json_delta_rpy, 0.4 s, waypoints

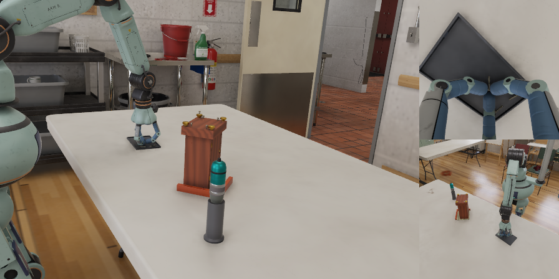R 513 180 5, 7 6 -100, 14 -99 -5, 6, tips 0 -11 132, 9 5 132, -10 6 132. Base. Camera -50 -1214 494, 50 81 -29, 86 -51 6

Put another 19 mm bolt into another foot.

{"arm": {"position": {"x": 0.7, "y": 0.6, "z": -2.3}, "grip": 0.06, "thumb": {"thumb_x": 0.0, "thumb_y": -1.0, "thumb_z": 1.0}, "index": {"index_x": 0.8, "index_y": 0.9, "index_z": 0.9}, "middle": {"middle_x": -0.3, "middle_y": 0.3, "middle_z": 0.0}}, "base": {"forward": -0.1, "left": 0.1, "turn_left": 0.0}}
